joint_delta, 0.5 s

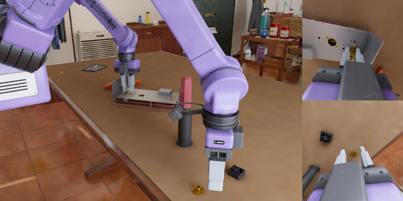R joints 152 30 -35 108 0 -38 16, 369 -532 803, 0 0 -100, -68 -73 0, 46. L joints 128 12 36 102 -36 -55 -71, 479 92 808, 0 0 -100, -64 77 -1, 19. Torso joints 657. Base. Camera 10 -875 1155, 48 80 -35, 85 -52 -2

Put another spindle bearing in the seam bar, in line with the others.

R433500582374529404524500 L520508504494528473508500
